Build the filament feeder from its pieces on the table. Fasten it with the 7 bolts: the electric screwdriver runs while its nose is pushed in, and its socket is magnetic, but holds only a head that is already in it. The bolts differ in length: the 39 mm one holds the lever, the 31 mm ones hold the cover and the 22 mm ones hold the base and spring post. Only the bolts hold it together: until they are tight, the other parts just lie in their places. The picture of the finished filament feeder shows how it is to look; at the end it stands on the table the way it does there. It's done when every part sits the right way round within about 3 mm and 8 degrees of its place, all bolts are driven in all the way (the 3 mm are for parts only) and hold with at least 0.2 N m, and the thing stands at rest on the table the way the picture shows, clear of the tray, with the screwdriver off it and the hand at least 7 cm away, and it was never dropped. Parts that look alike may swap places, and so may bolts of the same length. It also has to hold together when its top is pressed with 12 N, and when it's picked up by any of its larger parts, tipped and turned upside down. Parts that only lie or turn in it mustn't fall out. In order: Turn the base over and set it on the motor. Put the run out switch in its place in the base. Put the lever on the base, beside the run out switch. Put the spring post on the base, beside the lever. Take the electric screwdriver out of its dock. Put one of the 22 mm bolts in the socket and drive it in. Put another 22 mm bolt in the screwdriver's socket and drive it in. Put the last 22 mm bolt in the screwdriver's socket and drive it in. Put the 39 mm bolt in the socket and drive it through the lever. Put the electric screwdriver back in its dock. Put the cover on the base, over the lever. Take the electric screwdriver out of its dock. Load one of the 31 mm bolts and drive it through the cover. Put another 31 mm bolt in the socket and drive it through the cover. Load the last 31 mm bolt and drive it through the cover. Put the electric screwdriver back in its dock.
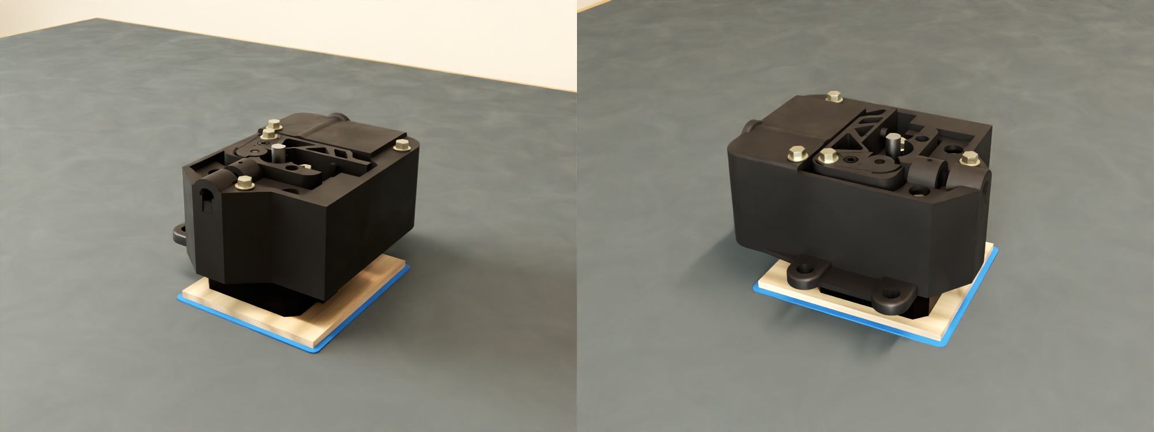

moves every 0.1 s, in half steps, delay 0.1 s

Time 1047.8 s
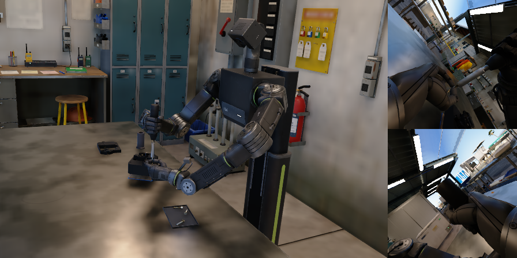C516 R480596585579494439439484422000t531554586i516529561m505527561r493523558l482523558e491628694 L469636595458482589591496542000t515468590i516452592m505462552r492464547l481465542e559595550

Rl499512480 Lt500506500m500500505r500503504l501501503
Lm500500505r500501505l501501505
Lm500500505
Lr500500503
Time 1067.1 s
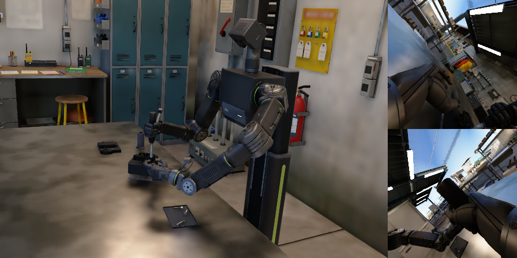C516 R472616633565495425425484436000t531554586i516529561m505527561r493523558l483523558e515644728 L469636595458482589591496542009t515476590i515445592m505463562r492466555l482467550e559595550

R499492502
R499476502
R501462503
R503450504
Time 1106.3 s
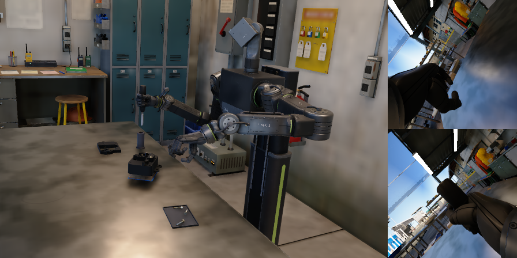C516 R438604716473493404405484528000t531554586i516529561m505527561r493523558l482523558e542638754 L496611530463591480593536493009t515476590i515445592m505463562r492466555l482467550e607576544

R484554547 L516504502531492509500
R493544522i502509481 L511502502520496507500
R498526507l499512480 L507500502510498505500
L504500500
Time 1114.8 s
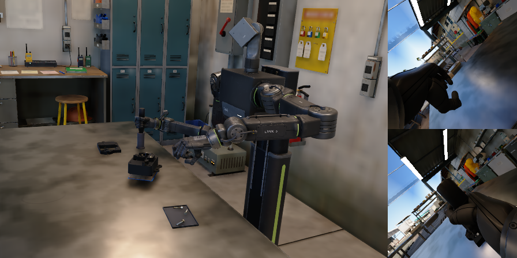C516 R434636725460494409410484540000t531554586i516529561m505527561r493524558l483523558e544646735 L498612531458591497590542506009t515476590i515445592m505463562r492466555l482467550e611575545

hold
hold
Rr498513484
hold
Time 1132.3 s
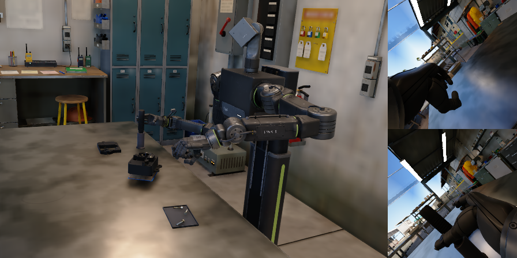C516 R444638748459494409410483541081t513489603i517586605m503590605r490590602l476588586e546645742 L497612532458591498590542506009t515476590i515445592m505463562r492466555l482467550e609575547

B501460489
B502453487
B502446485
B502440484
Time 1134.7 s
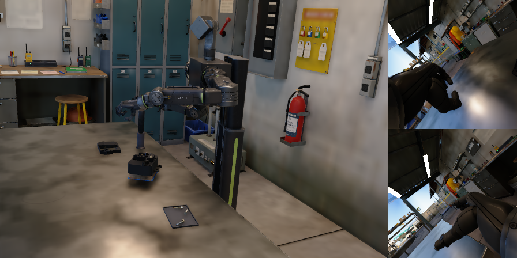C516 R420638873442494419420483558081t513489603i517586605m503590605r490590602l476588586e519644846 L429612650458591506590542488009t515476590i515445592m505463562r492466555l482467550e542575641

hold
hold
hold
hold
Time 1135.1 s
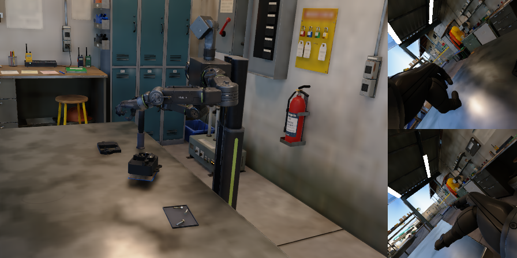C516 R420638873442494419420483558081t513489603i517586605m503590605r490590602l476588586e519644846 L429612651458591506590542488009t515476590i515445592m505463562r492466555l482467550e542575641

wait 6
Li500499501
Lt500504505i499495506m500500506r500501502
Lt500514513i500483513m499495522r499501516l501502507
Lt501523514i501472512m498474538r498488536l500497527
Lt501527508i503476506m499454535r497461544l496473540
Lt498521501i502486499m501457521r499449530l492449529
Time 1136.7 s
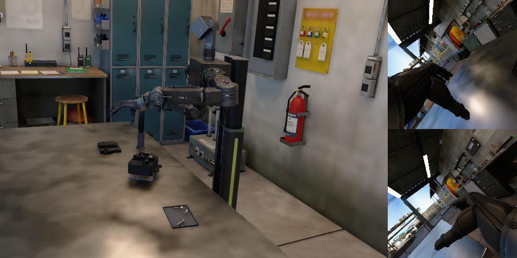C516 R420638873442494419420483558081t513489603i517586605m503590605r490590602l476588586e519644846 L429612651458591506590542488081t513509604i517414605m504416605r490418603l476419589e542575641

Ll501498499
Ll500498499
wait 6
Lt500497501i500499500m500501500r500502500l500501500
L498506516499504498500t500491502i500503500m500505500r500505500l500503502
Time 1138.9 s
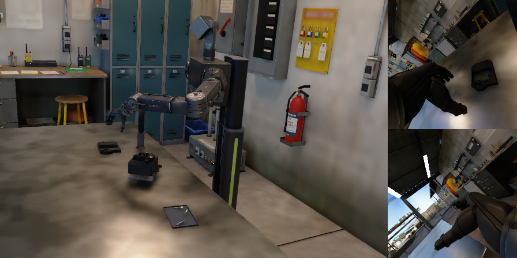C516 R420638873442494419420483558081t513489603i517586605m503590605r490590602l476588586e519644846 L414635693479597509576522439068t513501604i517420606m503420606r490419602l477420590e511590646

L464560614490538488500
L464560614490538488500
L464560614490538488500e400528581
L463560612490538488500
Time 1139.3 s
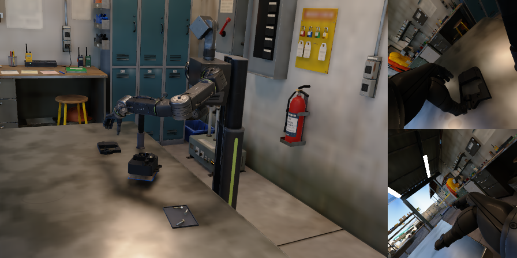C516 R420638873442494419420483558081t513489603i517586605m503590605r490590602l476588586e519644846 L408645712489599507562512423068t513501604i517420606m503420606r490419602l477419589e494596656

L463560609490538488500
L465562601491536489500
L469564592492532491500
L478562566494522494500
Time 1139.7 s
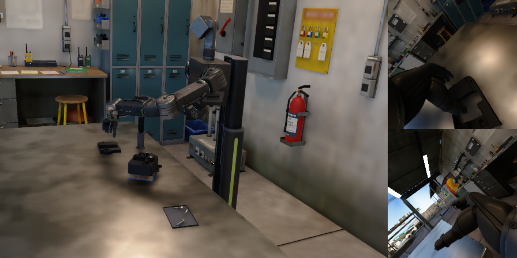C516 R420638873442494419420484558081t513489603i517586605m503590605r490590602l476588586e519644846 L402655728497600503546504411068t513501604i517420606m503420606r490419602l477419589e478601673

L492560539496512498500
L500544514
L501526502
L502510499
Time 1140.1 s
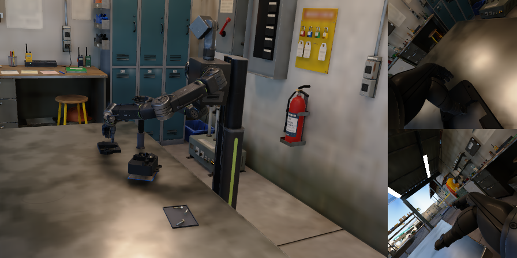C516 R420639873442494419420484558081t513489603i517586605m503590605r490590602l476588586e519644846 L400665737500600500537500407068t513501604i517420606m503420606r490419602l477419589e472605685

hold
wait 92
L503500498
L503506498
L503510498
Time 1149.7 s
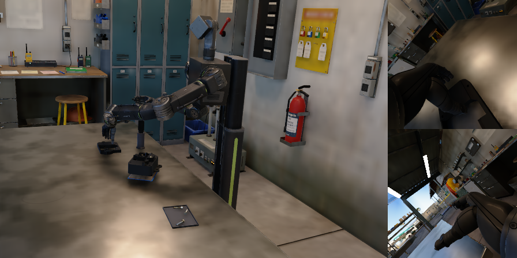C516 R420639873442494419420483558081t513489603i517586605m503590605r490590602l476588586e519644846 L400666737499600500537500407068t513501604i517420606m503420606r490419602l477419589e472606685

L503512498
L502514496
L502514496
L502514499
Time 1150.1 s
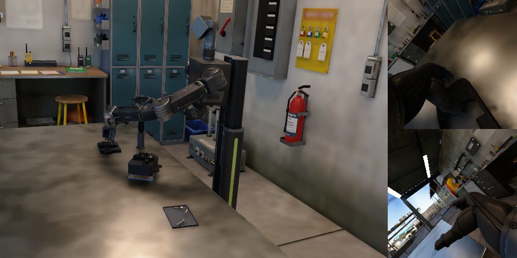C516 R420639873442494419420483558081t513489603i517586605m503590605r490590602l476588586e519644846 L400668737499600500537500407068t513501604i517420606m503420606r490419602l477419589e472607686

L503512501
L503512501
L503510501
L502508499
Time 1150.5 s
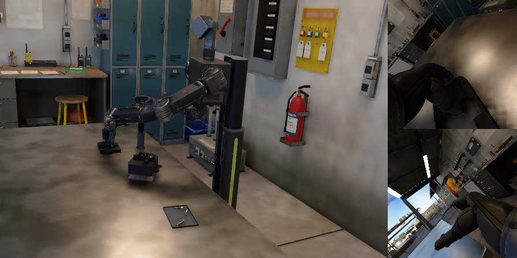C516 R420639873442494419420483558081t513489603i517586605m503590605r490590602l476588586e519644846 L400671737500600500537500407068t513501604i517420606m503420606r490419602l477419589e472608687

hold
hold
hold
Lt500496501i500502500m500502500r500503500
Lt500493501i500504500m500505500r500505500l500502501
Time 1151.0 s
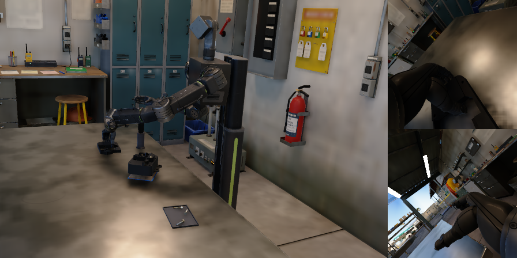C516 R420639873442494419420483558081t513489603i517586605m503590605r490590602l476588586e519644846 L400672737499600500537500407068t513501604i517420606m503420606r490419602l477419589e472609688

Lt500494500r500505500
Lt500497500i500504500m500505500r500505500l500503501
Lt500498500i500504500m500505500r500505500l500504502
Lt500497500i500504500m500505500r500505500
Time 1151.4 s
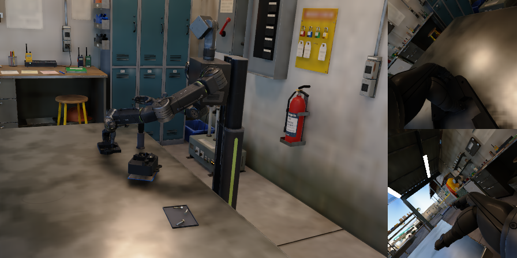C516 R420639873442494419420483558081t513489603i517586605m503590605r490590602l476588586e519644846 L400672737499600500537500407057t513494605i517424606m503425606r490425602l477421590e472609688

Li500504500m500505500r500505500l500508501
Lt500497500i500504500m500505500r500505500
Lt500502500i500504500m500500499r500505500
Li501504500m500499500r500505500l500504500
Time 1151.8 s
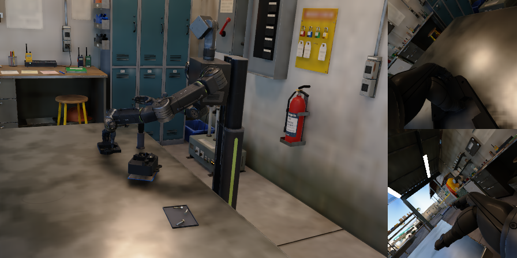C516 R420639873442494419420483558081t513489603i517586605m503590605r490590602l476588586e519644846 L400672737499600500537500407051t513493605i517429606m503430606r490430602l477428592e472609688

Li501504500m500498500r500505500l500505500
Li500505500r500505500
Lt500501500i500505500r500505500l500505500
Li500505500r499505500l500505500
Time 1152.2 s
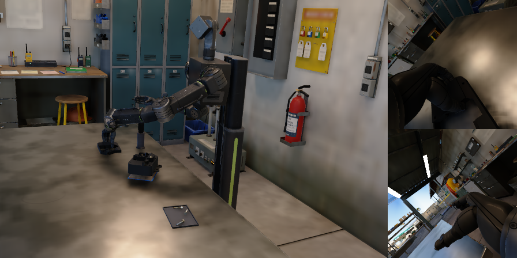C516 R420639873442494419420483558081t513489603i517586605m503590605r490590602l476588586e519644846 L400672737499600500537500407051t513495605i518434606m503430605r490436602l477435592e472608688

L503500498499500498500i500506500r499505500l500505500
Li500506500r499500500l500505500
Li500502500m500501500r500501500l500499500
Lt501484499i500508498m500505499r501502500
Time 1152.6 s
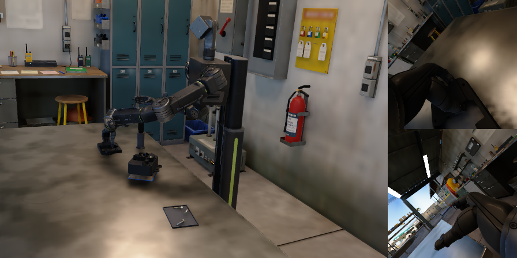C516 R420639873442494419420483558081t513489603i517586605m503590605r490590602l476588586e519644846 L400672737500600500537500407050t513497605i518439606m503430605r489440602l476440592e472608688

L502500499t502469496i499514496m500509499r501504499l500498500
Lt502462492i499519494m500510498r501505499l500501500
Li499519494
Lt502463489i500525492m500508498l501502500
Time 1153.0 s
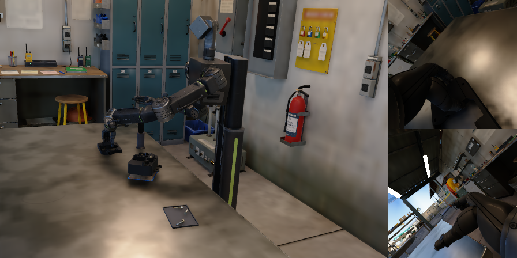C516 R420638873442494419420483558081t513489603i517586605m503590605r490590602l476588586e519644846 L400672737500600500537500407043t513493605i517439605m503436605r490439602l476438592e472608688

hold
Lr500506498l500502500
hold
Li498525492
hold
Ll499502500
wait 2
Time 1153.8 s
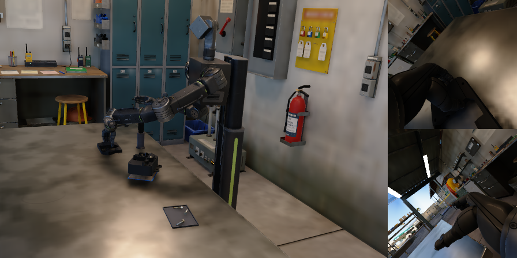C516 R420638873442494419420483558081t513489603i517586605m503590605r490590602l476588586e519644846 L400672737500600500537500407041t513492604i516439606m503437604r489439602l477441592e472608688

hold
Ll499502500
hold
Li501526492
Lr500505499
Lt501463490
Li498525492
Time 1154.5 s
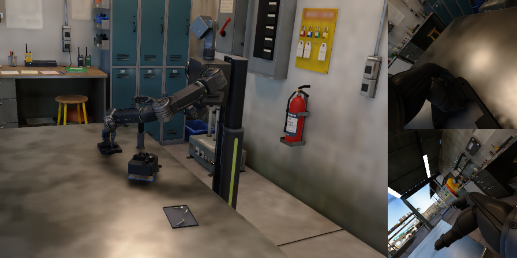C516 R420639873442494419420483558081t513489603i517586605m503590605r490590602l476588586e519644846 L400672737500600500537500407041t514492604i520440606m503438604r489440602l478441592e472608688

hold
hold
Ll497502500
hold
Lr501505499
hold
Ll497503500
hold
Lm501506499
Ll497502500
hold
Li498525491
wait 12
L503490498
L503470498t502462489m500506498e496482486
L503452493500496500500
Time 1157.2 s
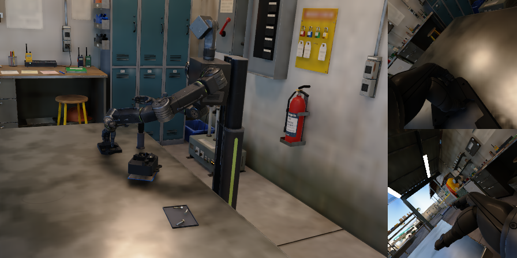C516 R420639873442494419420483558081t513489603i517586605m503590605r490590602l476588586e519644846 L400672737500600500537500407041t513492604i519440606m504438605r490440602l477441592e472608688

L501440487502486499500
L502442477502474499500
L500448471500462500500l499502500
L499452465500456500500
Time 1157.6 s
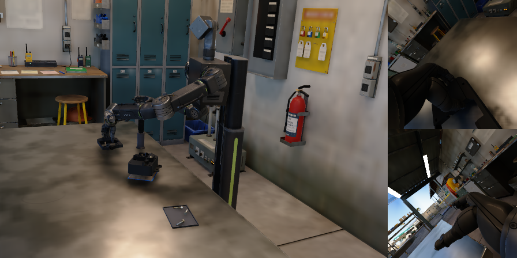C516 R420639873442494419420483558081t513489603i517586605m503590605r490590602l476588586e519645846 L400664736500600500541500409041t514492604i519440606m504438605r490440602l476441592e473604682

L501454464500454500500l500502500
L501454464500452500500e518466455
L501456464500452500500r500504500
L501456464500452500500l500503499
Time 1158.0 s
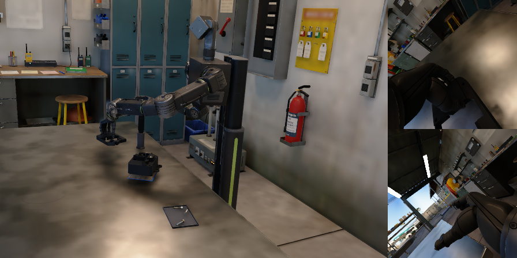C516 R420638873442494419420483558081t513489603i517586605m503590605r490590602l476588586e519645846 L399656729500600500565500424041t514492604i519440606m504438605r490440602l476441592e476599674

L501458464500452500500r500505499
L502458463500452500500r500506499l501503500
L502462463500452500500l501502500
L501466464501452502500
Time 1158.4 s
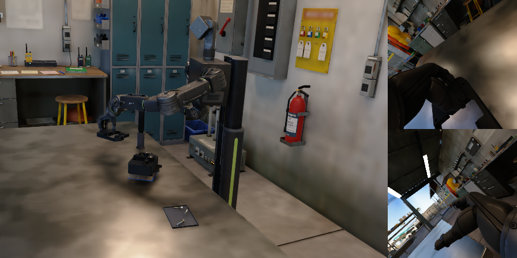C516 R420638873442494419420483558081t513489603i517586605m503590605r490590602l476588586e519645846 L399649723500600500584500445041t514493604i519440606m504438605r490440602l476442592e479595668

L501470464500450500500
L501474464500450500500t501462490
L501480464500452500500
L501490464500452500500l501502500e504494495
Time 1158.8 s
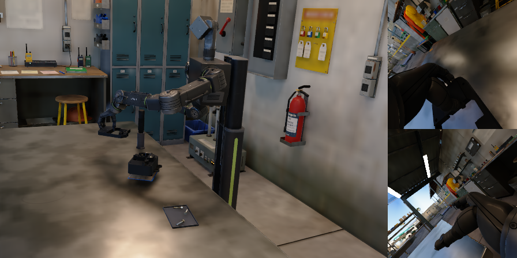C516 R420638873442494419420483558081t513489603i517586605m503590605r490590602l476588586e519645846 L399644717500600500596500471041t514493604i519440606m504438605r490440603l476442592e481593665

L501498464500452500500
L501504464500452500500l502502500
L502512466500452500500
L502518466498452501500
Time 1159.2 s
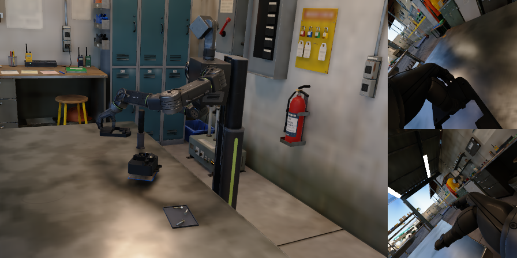C516 R420638873442494419420483558081t513489603i517586605m503590605r490590602l476588586e519644846 L398643711500600501600500499041t514493604i519440606m504438605r490440603l477442592e482593664

L502526466498452501500l500501499
L501532464498452501500
L501536464500450500500
L499538462499450498500l500501500
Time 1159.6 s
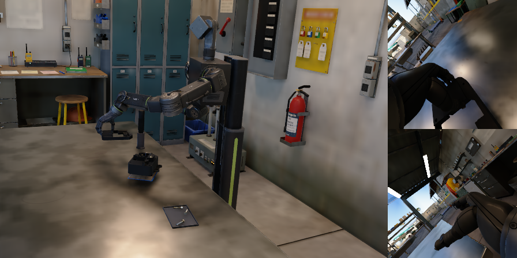C516 R420638873442494419420483558081t513489603i517586605m503590605r490590602l476588586e519644846 L398647705500600501596500527041t514493604i519440606m504438605r490440603l477442592e482596665

L501540464499452498500
L501540464500452500500e487516520
L502542463498452501500r501506498e484506520
L502540463498452501500e480494520
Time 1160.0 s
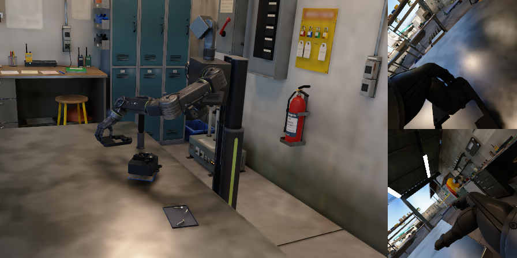C516 R420638873442494419420483558081t513489603i517586605m503590605r490590602l476588586e519644846 L398653700500600501586499550041t514493604i519440606m504438605r490440603l477442592e481599668

L502540463498452501500e474486522
L502540466500454500500e472484523
L503542472500460500500r500505499e473488525
L502540477500470500500i498526490e477492524
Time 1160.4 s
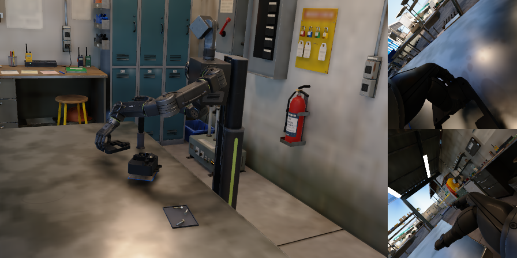C516 R420639873442494419420483558081t513489603i517586605m503590605r490590602l476588586e519644846 L398662693500600501567500575041t514493604i519440606m504438605r490440602l477441592e477598672

L501540487
L501534494
L502522499l500501500
hold
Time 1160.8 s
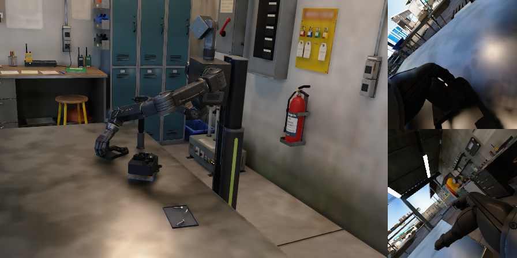C516 R420638873442494419420483558081t513489603i517586605m503590605r490590602l476588586e519644846 L397669690500600501556500583041t513493605i520440606m504438605r490440602l477441592e475598675

L502502499
hold
hold
hold
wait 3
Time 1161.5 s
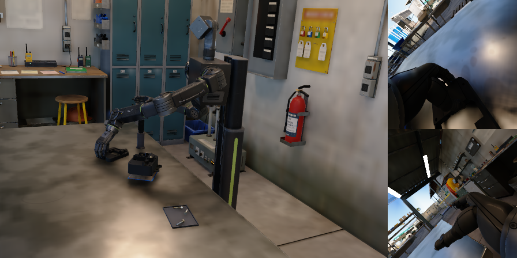C516 R420638873442494419420483558081t513489603i517586605m503590605r490590602l476588586e519644846 L397670690500600500556500583041t513493604i520440606m504438605r490440602l477441592e475599676

hold
L503502501r500506499
L503506501t503461489e494498506
L503508501
L502508499
L500510500
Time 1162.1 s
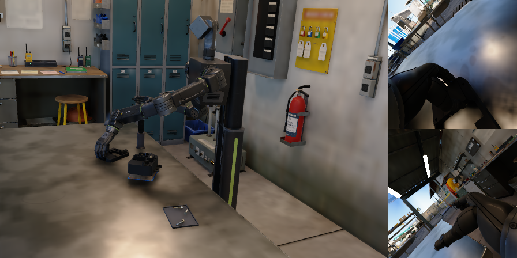C516 R420638873442494419420483558081t513489603i517586605m503590605r490590602l476588586e519644846 L397671690500600500556500583041t513493604i520440606m504438605r490440603l477441592e474599676

L500510500
L502498499
L503496498
hold
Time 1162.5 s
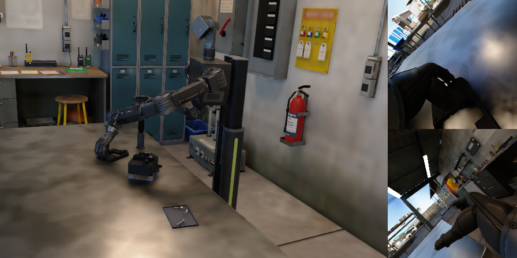C516 R420639873442494419420483558081t513489603i517586605m503590605r490590602l476588586e519644846 L397672690500600500556500583041t514493604i520440606m504438605r490440603l478441591e474599677

hold
hold
hold
hold
Li497526490
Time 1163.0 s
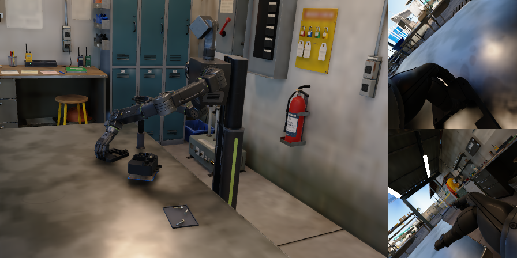C516 R420638873442494419420483558081t513489603i517586605m503590605r490590602l476588586e519644846 L397671690500600500556500583041t514493605i520440606m504438605r490440603l478441592e474599676

Ll499500500
Lt502470494i498520493m500504499r501505499
L503498501t500490500i502507499m500501500r501501500
Lt500501500i502500500m500499500r500499500l500499500
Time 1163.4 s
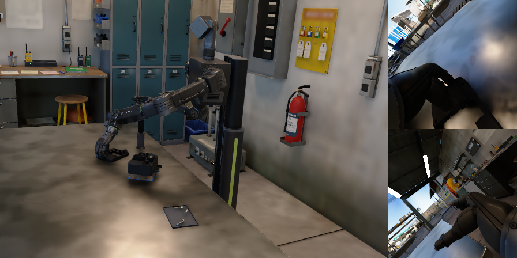C516 R420638873442494419420483558081t513489603i517586605m503590605r490590602l476588586e519644846 L397671690500600500556500583041t514493605i516440606m504438605r490440603l477442591e474599676

Lt500501500i502499500m500499500r500498500l500498500
Lt500501500i501498500m500498500r500497500l500497500
L500498500t500501500i501498500m500497500r500497500l500496500
Lt500503499i501494499m500494500r500493500l500492500
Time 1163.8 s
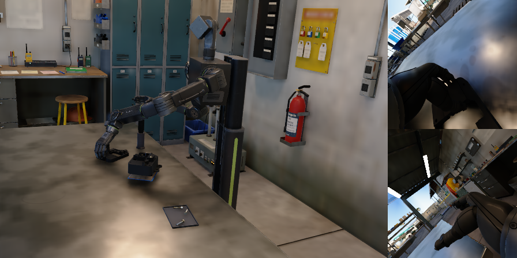C516 R420638873442494419420483558081t513489603i517586605m503590605r490590602l476588586e519644846 L397671690500600500556500583047t514496605i519437606m504436605r490438603l478440591e474599676

Lt500505499i500487499m500489500r500488499l500487501
Lt499508499i499484499m500485500r500486500l500485499
Lt499505500i498488500r499487499l500489498
Lt499502501l499493497
